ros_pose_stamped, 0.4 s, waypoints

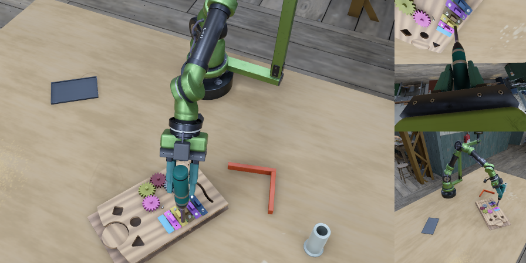R 504 160 194, 53 17 -83, -30 95 0, 37. Camera 936 397 993, -57 -26 -78, -42 91 0
pose: {position: {x: 0.5043, y: 0.1598, z: 0.1938}, orientation: {x: -0.146, y: 0.945, z: 0.045, w: 0.289}}
gripper: {position: 0.0369}

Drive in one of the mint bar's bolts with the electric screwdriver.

pose: {position: {x: 0.5043, y: 0.1595, z: 0.1938}, orientation: {x: -0.146, y: 0.945, z: 0.043, w: 0.289}}
gripper: {position: 0.0001}
